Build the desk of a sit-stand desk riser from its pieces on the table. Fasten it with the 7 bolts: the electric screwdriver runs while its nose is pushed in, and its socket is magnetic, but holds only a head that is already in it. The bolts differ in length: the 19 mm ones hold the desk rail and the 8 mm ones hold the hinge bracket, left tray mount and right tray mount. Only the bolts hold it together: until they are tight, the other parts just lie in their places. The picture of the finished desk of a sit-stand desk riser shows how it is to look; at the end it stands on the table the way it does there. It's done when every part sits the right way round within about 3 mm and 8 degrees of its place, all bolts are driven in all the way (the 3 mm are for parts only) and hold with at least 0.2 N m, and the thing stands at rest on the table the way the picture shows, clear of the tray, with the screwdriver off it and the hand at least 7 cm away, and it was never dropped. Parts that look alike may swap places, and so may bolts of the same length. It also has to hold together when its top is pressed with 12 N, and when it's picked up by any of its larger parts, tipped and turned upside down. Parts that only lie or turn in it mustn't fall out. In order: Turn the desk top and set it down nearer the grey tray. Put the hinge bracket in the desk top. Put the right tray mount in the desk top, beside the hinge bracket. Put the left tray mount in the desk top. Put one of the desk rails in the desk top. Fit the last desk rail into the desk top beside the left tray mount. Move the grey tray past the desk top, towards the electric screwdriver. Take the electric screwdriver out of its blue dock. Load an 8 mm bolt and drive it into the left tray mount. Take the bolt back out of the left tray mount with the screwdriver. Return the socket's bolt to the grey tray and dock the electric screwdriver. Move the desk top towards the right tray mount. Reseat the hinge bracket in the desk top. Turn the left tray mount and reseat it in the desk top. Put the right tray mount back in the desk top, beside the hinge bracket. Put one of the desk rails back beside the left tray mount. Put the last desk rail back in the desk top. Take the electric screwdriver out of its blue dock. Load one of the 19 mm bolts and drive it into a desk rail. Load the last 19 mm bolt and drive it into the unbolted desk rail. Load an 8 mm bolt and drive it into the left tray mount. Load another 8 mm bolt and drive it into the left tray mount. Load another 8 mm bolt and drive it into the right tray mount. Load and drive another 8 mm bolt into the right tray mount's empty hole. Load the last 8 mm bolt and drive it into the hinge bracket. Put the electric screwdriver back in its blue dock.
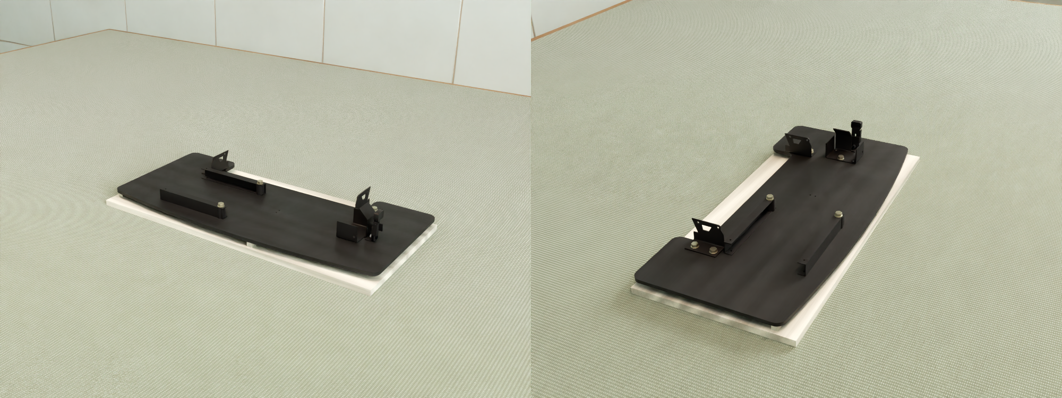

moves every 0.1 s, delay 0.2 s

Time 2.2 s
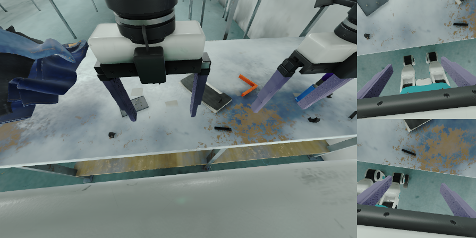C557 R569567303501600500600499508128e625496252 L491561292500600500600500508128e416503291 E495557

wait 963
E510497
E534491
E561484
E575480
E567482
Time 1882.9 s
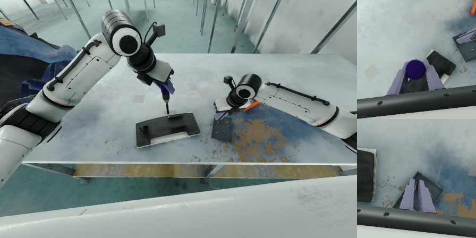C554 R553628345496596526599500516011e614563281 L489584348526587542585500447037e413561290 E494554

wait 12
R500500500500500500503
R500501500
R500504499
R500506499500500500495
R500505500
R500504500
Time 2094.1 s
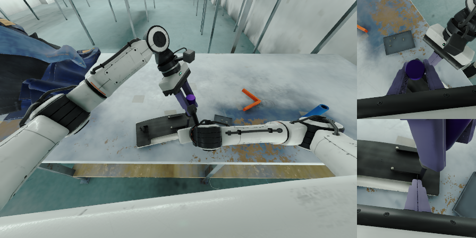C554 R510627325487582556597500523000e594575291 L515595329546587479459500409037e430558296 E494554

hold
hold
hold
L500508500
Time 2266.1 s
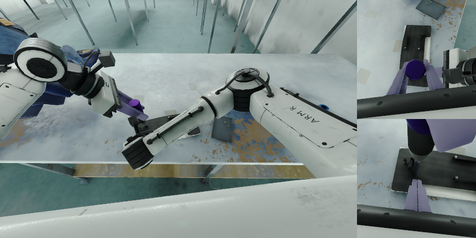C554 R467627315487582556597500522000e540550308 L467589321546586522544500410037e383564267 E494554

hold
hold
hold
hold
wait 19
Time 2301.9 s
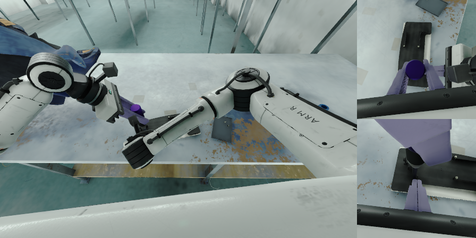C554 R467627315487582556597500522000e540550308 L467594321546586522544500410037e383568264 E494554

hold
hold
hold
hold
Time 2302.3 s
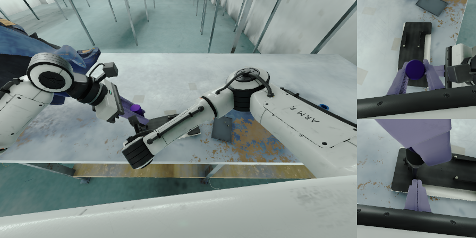C554 R467627315487582556597500522000e540550308 L467594321546586522544500410037e383569264 E494554

hold
L500507500
hold
hold
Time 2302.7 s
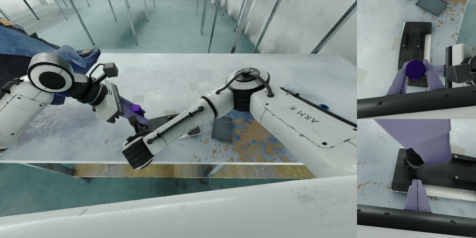C554 R467627315487582556597500522000e540550308 L467595320546586522544500410037e383569264 E494554

hold
hold
hold
hold
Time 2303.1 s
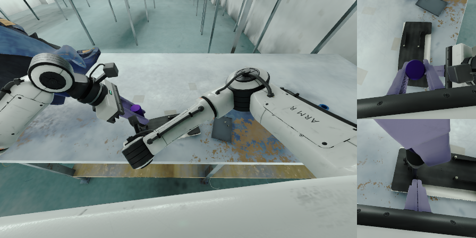C554 R467627315487582556597500522000e540550308 L467595321546586522544500410037e383569264 E494554

hold
hold
L500507499
hold
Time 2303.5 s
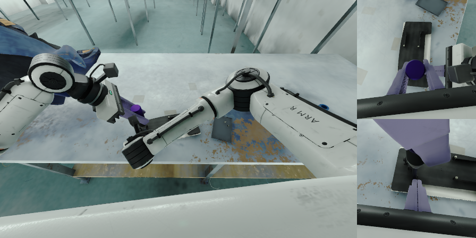C554 R467627315487582556597500522000e540550308 L467595321546586522544500410037e383569264 E494554

hold
hold
hold
hold
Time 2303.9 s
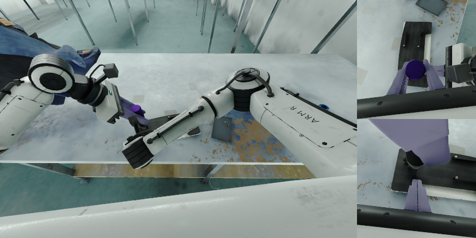C554 R467627315487582556598500522000e540550308 L467595320546586523544500410037e383569263 E494554

hold
hold
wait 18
L500504500
L500501499
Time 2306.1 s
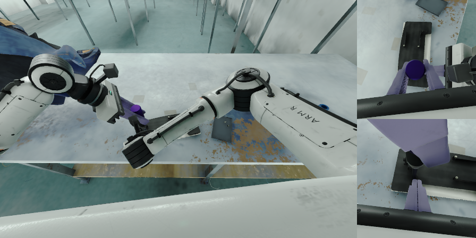C554 R467627315487582556598500522000e540550308 L467595320546586523544500410037e383569264 E494554

L500499499
L500498499
L500497500
L500497500
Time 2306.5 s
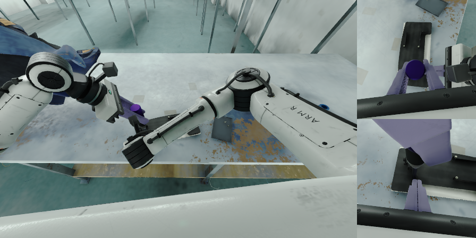C554 R467627315487582556598500522000e540549308 L467594320546586523544500410037e383568264 E494554

hold
hold
hold
hold
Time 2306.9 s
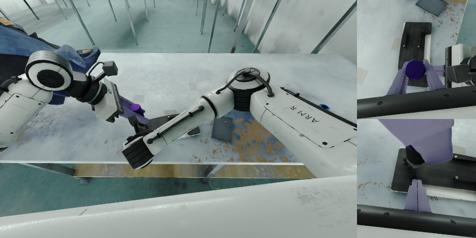C554 R467627315487582556597500522000e540549308 L467594320545586522544500410037e383568264 E494554

hold
L500497499
L500496500
L500494500
L499492500
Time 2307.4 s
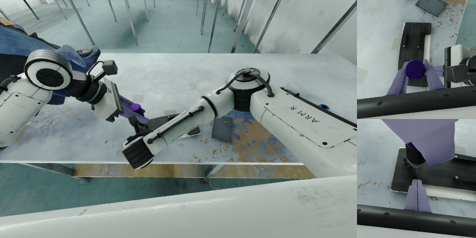C554 R467627315487582556597500522000e541549308 L467593320546586522543500410037e383568264 E494554

L499490499
L500489500
L501489500
L500491500
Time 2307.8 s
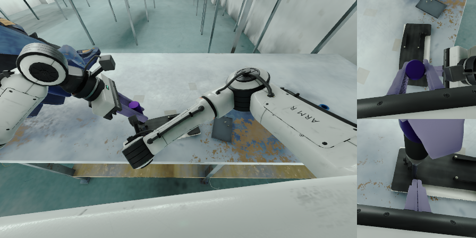C554 R467627315487582556597500522000e541550308 L467590320546586522544500410037e383567266 E494554

L500492501
hold
hold
hold
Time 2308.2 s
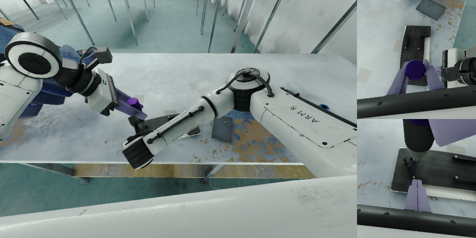C554 R467627315487582556597500522000e541550308 L467586320545586522544500410037e384565267 E494554

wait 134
R500500500500500500514
R500500500500500500511
hold
hold
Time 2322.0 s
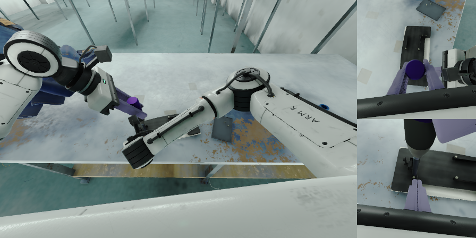C554 R467627315487582556597500522000e541550308 L467586320546586522544500410037e384565267 E494554

R500499499
R501496497
R502491493e499493501
R504484489
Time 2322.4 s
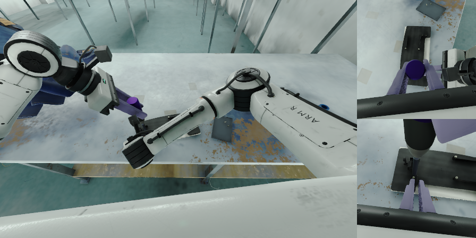C554 R467627315487582556598500522011e541549308 L467586320546586522544500410037e384565267 E494554

R508478487500499500505
R521477495497497498500
R534480506494496497500e539480509
R540485513493495497500 L500499500
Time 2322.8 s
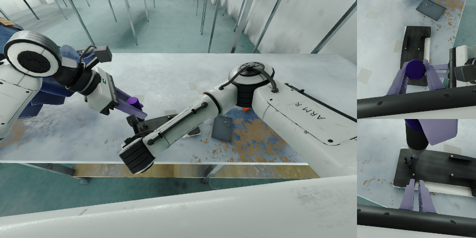C554 R468622311487582556597500523011e541546309 L467586320546586522543500410037e384565267 E494554

R542490515493495496497
R543493516492495496500e554484498
R544496518492494496500 Le501501500
R544499518493494495507e551488490
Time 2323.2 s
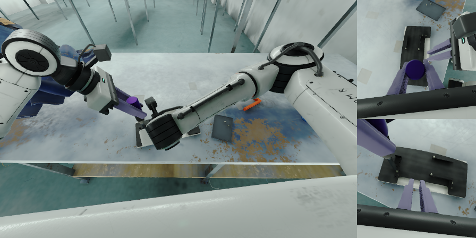C554 R483613314486587548596499529016e562538311 L467585320546586522543500410037e384565267 E494554

R544502517493494495500 Le501503502
R544500518492494496500
R546502517492494496500
R547505517492494496500
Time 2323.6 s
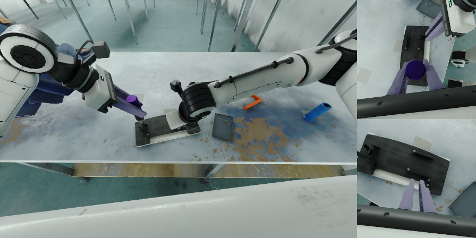C554 R502610322488592536592497538013e585530307 L467584320546586522544500410037e384564268 E494554

R546503518493494496500
R546502517493494495500
R546503516493494495500
R546506516493494496500
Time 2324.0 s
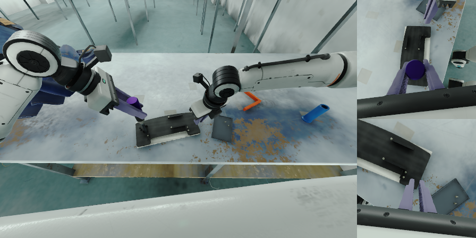C554 R522613329490597524588497547013e602531298 L467586320546586522544500410037e384565267 E494554

R545509516493494496500
R544511515493494495500e507501494
R541514514493495495500
R536516513494496496500
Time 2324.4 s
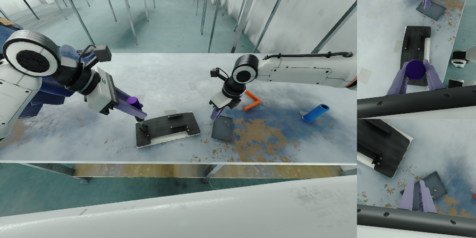C554 R545616338495599511583498556013e611532292 L467586320546586522544500410037e384565268 E494554

R529519509495496497500
R516519505
R505516502
R501509501
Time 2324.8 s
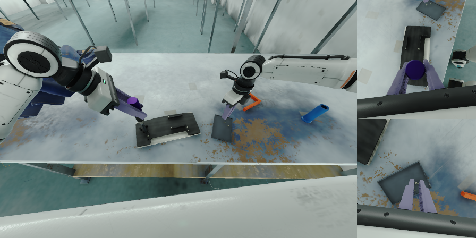C554 R560622343499600501579500562013e612535291 L467586320546586522544500410037e384565267 E494554

hold
hold
hold
hold
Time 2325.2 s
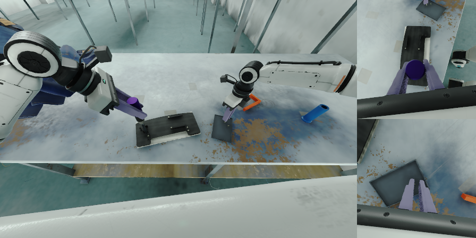C554 R562628344500600500578500563013e611537292 L467586320546586522544500410037e384565267 E494554

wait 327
R500500500500501500500
R500499499500507500500
R500499499500515500500
R501498500500523500500e500496500
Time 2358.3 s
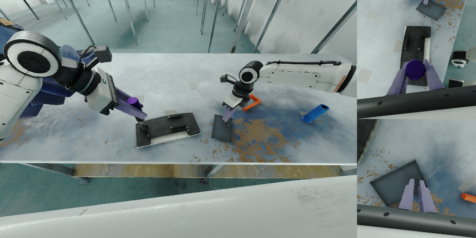C554 R562628344500600500579499561013e611537292 L467586320546586522544500410037e384565267 E494554

R502497500500529500500
R502497500500532500500
R502498499500532500500
R502497499500532500500
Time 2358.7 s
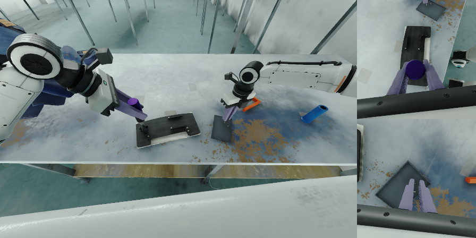C554 R563628343501600500596499527013e612537292 L467587320546586522543500410037e384566267 E494554

R501497499500533500500e501497499
R501497499500533500500 Le501502502
R501497499500533500500e502497499
R502497499500533500500
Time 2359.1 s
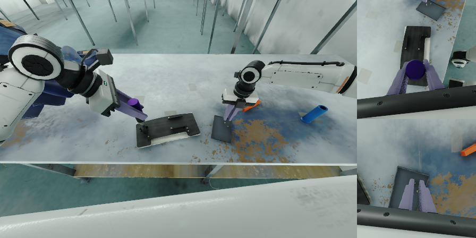C554 R564627343501600500597499478013e612537291 L467587320546586522543500410037e384566267 E494554

R502496500500532500500
R502497498500532500500
R502497499500532500500
R501501499500529500500e501498499
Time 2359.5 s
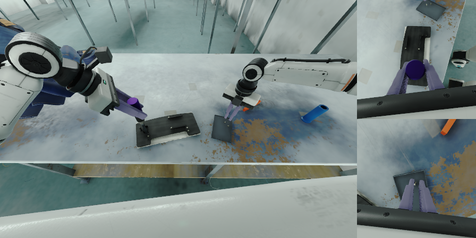C554 R565625342501600500579499438013e613536290 L467586320546586522544500410037e384566267 E494554

R501505499500524500500
R501511499500513500500
R501514500500504500500
R500509500
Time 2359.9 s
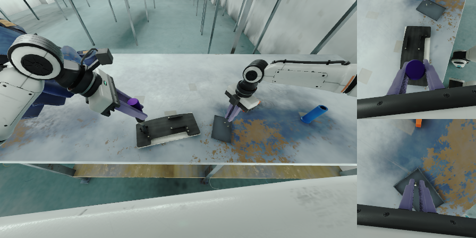C554 R565626342501600499543499410013e613536290 L467587320546586522543500410037e384566267 E494554

hold
hold
hold
R500500500
hold
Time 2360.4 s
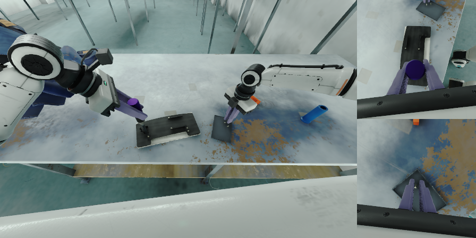C554 R565630342501600499542499409013e613538290 L467587320546586522543500410037e384566267 E494554

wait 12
R500501500500500500497
R500504500500500500506
R500506500
R500505500500501500500
R500504500
R500503500
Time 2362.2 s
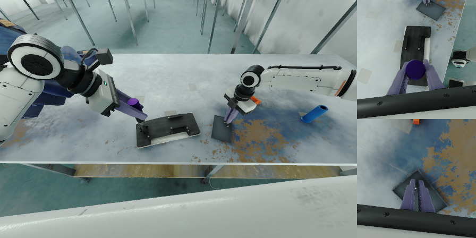C554 R565631342501600499542499409009e613538290 L467587320546586522544500410037e384566267 E494554

R500503500
R500502500
R500502500
R500502500
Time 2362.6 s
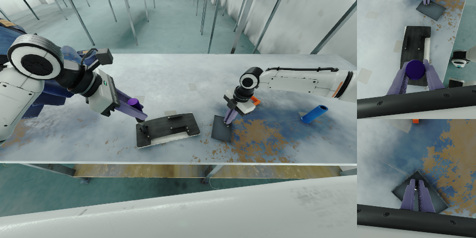C554 R565633342501600499541499409009e612539291 L467587320546586522544500410037e384566267 E494554

R500502500
R500502500501500500491
hold
hold
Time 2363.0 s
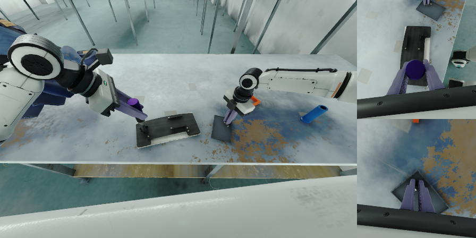C554 R565633342501600499541499409009e612539291 L467587320546586522543500410037e384566267 E494554

hold
hold
hold
hold
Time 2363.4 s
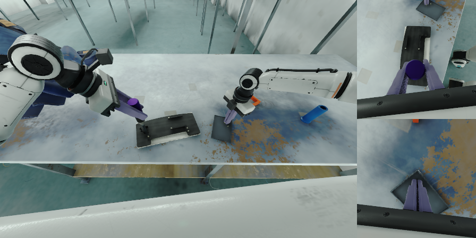C554 R565633342501600500541499409001e612539291 L467587320546586522543500410037e384566267 E494554

hold
hold
hold
hold
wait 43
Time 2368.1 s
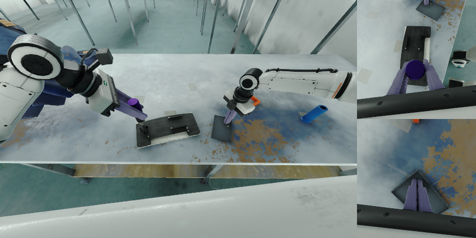C554 R565633342501600500541500409002e613539291 L467587320546586522543500410037e384566267 E494554

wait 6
R500499500 L503499500500499499500
R500492500499500501500 L512497502499495498500
R498486498498501504500 L523496504498489496500
R492488494496503513500 L535496507497483493500
R486493490493505521500 L543495509497479491500
R484496489492507525500 L547493509497477491500
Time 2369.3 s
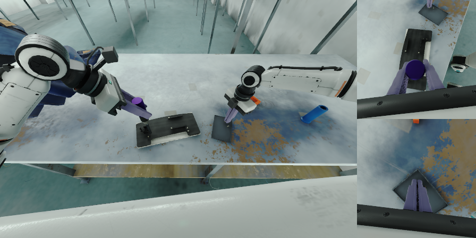C554 R565631342499600499541499409002e614539290 L471587321546586523549498413037e387567270 E494554

R483497489492507527500 L546492508497476491500
R483497489491507528500 L545491508497476490500
R483496490491507528500 L546491510497477490500
R483495492492507526500 L546492511496477490500
